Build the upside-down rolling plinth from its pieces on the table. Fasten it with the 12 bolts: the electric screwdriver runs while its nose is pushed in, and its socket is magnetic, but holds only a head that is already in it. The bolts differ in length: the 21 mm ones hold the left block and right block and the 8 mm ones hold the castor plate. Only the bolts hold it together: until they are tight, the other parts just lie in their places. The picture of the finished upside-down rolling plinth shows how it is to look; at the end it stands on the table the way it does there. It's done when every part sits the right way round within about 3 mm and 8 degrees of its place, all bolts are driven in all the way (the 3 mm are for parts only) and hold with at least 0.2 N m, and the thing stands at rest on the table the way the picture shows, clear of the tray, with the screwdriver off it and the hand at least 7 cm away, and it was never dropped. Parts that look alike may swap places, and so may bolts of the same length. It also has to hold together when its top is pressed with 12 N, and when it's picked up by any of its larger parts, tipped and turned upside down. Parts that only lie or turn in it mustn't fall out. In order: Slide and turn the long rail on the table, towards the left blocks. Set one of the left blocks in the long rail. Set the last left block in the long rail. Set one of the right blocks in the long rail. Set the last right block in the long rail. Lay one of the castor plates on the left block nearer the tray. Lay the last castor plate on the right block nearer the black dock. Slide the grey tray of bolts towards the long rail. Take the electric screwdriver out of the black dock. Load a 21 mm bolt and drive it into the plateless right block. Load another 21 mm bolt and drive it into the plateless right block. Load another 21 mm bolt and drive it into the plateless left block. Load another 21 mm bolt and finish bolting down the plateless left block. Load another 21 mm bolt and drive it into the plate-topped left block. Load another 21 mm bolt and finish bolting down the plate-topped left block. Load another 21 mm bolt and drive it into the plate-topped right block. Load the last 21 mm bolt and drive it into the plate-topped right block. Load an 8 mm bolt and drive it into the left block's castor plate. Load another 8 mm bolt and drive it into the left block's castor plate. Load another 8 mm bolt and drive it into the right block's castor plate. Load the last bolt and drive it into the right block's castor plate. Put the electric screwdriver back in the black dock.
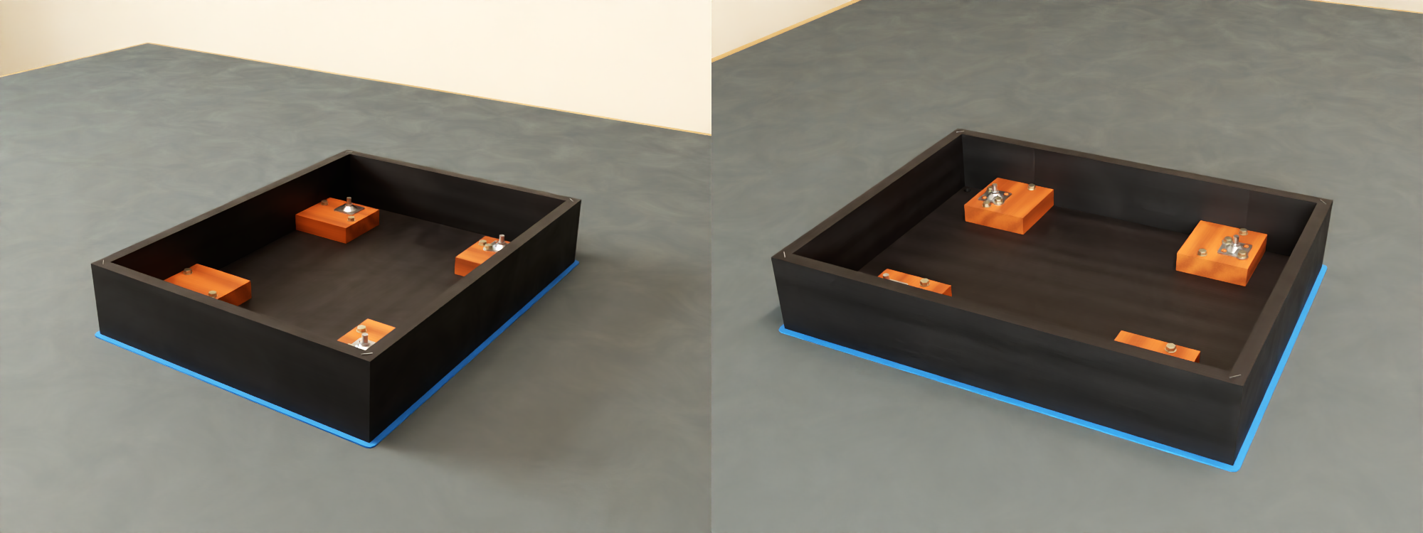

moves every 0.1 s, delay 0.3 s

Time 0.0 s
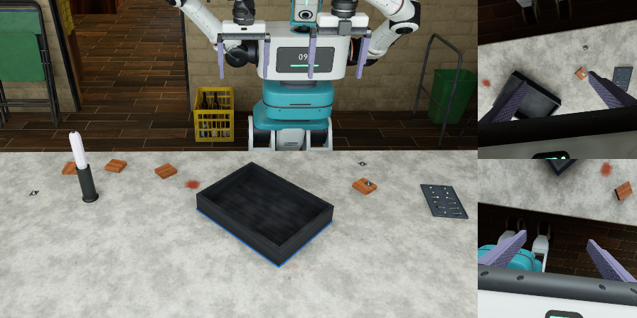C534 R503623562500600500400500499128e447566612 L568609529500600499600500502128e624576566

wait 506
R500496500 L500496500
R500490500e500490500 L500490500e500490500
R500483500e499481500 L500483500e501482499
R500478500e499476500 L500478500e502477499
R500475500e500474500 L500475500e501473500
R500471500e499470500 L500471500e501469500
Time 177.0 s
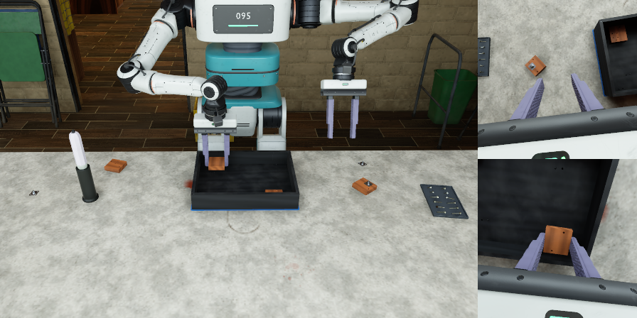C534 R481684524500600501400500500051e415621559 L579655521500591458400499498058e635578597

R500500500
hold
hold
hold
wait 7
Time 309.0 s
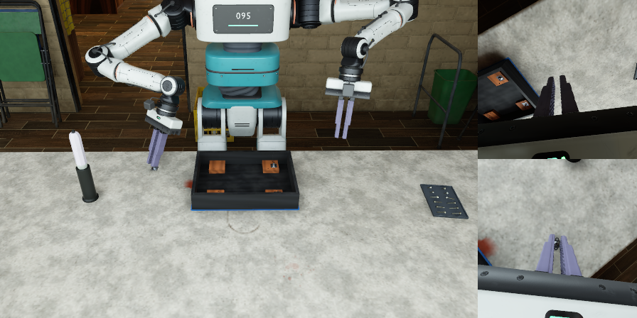C534 R427683527471592472428499569012e381617584 L578656524493596473597500476011e633575594

R500497499512490491505
R500497498511490491497
R500500499508492492500
R501506500505494494500
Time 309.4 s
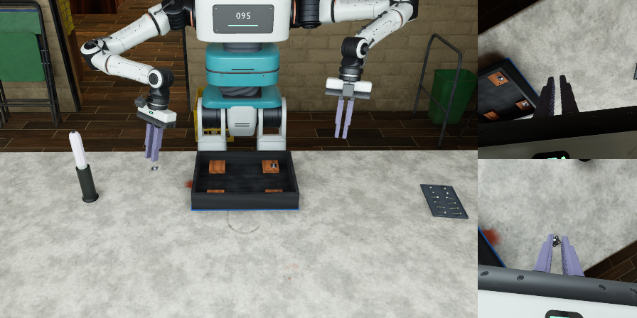C534 R427680527483597482420497560017e379612585 L578656524493596473597500476011e633575594

R500511500503497497507
R500512500
R501510500
R500506500500499500500
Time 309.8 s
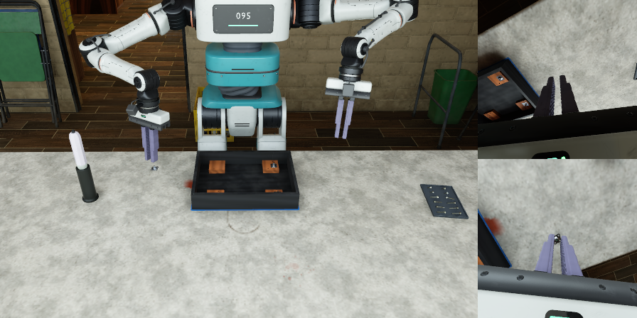C534 R427681527495600492413500550014e378610586 L578656524493596473597500476011e633575594

R500503500
hold
hold
R500500500
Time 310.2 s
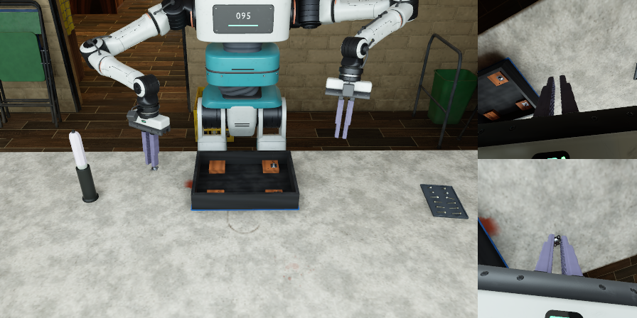C534 R427685527496600493413500549014e378612586 L578656524493596473597500476011e633575594

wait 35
R500503500
R500507500
R501508501
R501506501
R500505500
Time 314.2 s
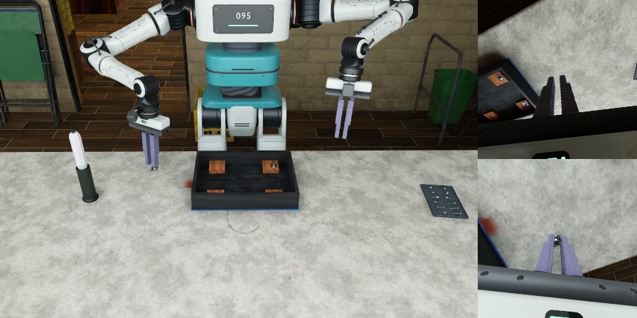C534 R427686527496600493413500549014e378612586 L578656524493596473597500476011e633575594

R499504500
R500503500
R500501500
hold
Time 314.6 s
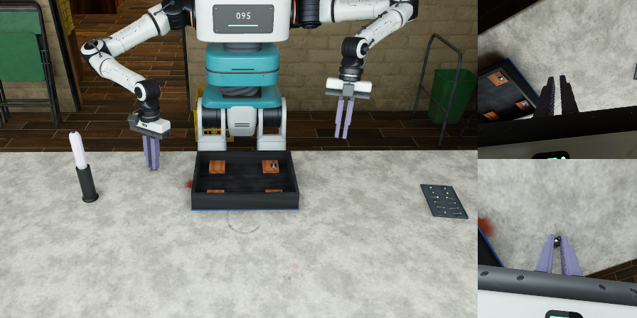C534 R427688527496600493413500549014e379613586 L578656524493596473597500476011e633575594

R500500500500500500496
hold
hold
hold
R500500500500500500497
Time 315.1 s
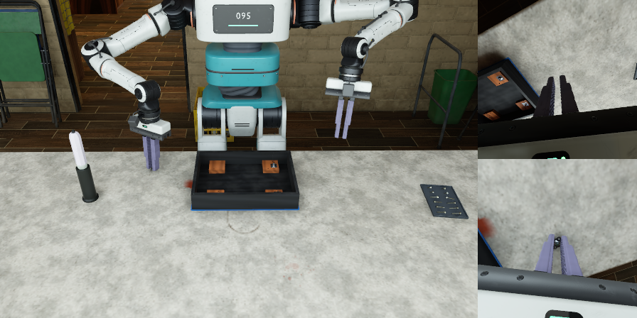C534 R427689527496600493413500549014e379613586 L578656524493596473597500476011e633575594

hold
R500500500500500500497
hold
hold
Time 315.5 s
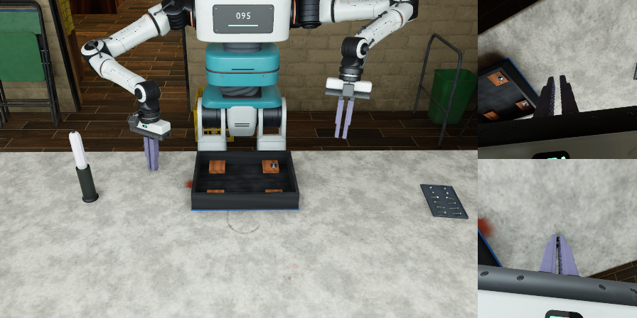C534 R427689527496600493413500549005e379613586 L578656524493596473597500476011e633575594

R500500500500500500505
hold
hold
hold
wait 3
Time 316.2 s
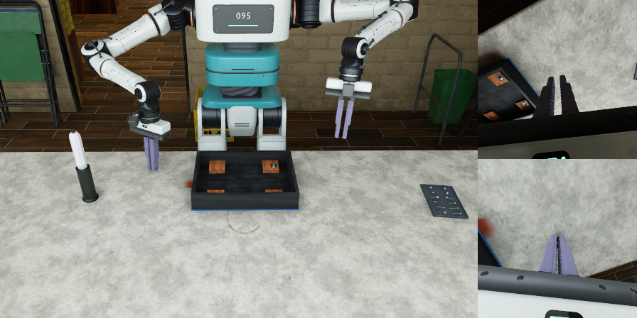C534 R427689527496600493413500549005e379613586 L578656524493596473597500476011e633575594

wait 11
R500498500
R500491500
R501483500500502500500
R505478497501506500500
R509476493501511500500
R512477491501515500500
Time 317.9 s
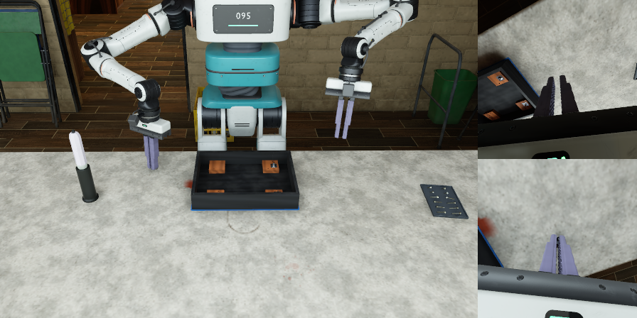C534 R427687527496600493413500549005e378613586 L578656524493596473597500476011e633575594

R514479490501517499500
R515482489500517499500
R516484489500518499500
R517486488500518500500
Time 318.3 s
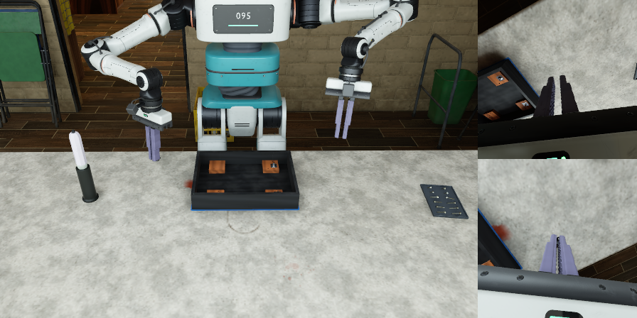C534 R432676524495600495424500565005e382612580 L578656524493596473597500476011e633575594

R518489488500517500500
R519492487500517500500
R520495486500518500500
R521498485500518500500
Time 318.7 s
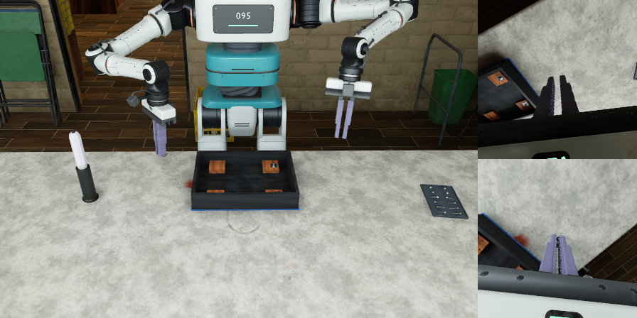C534 R438670520495600496442500581005e387612573 L578656524493596473597500476011e633575594

R521500485500517500500
R521500485500517500500e521496483
R522500485500518500500e521491483
R522499484499518500500
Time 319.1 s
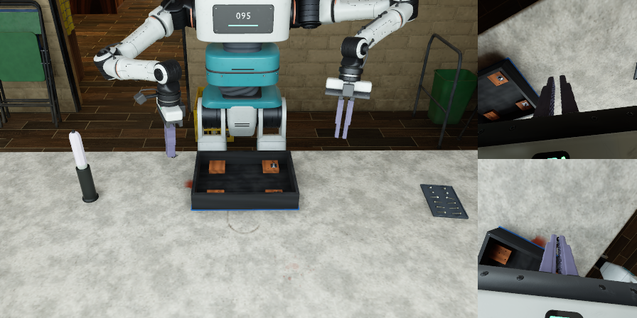C534 R447667514494600499466499594005e397613565 L578656524493596473597500476011e633575594

R522500484499517500500
R522501485500517500500
R522500485499518500500
R522499485499518501500
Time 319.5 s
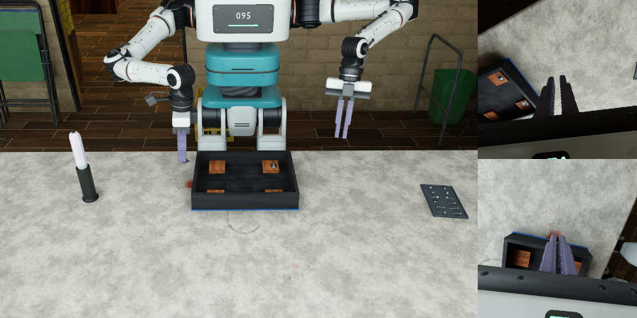C534 R457667506493600501497499600005e410611556 L578656524493596473597500476011e633575594

R522500485499517501500
R522501484499517501500
R521503484499517501500
R518512484499514500500
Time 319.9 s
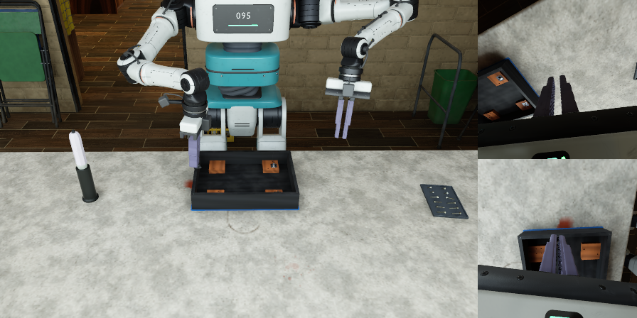C534 R466667501493600503521499598005e420610552 L578656524493596473597500476011e633575594

R514522484499510500500
R507524487499505500500
R502521491
R499516494
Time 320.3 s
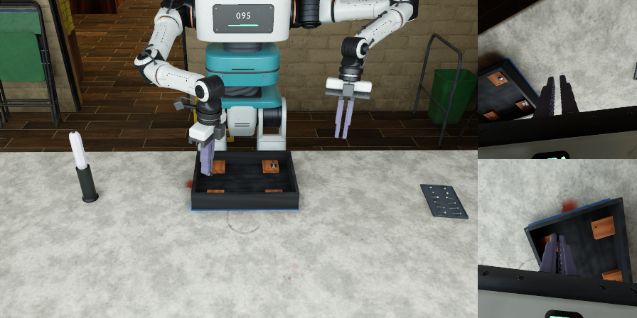C534 R476671493493600505547499588005e437609549 L578656524493596473597500476011e633575594

R499511496
R500506498500500500500
R500504499
hold
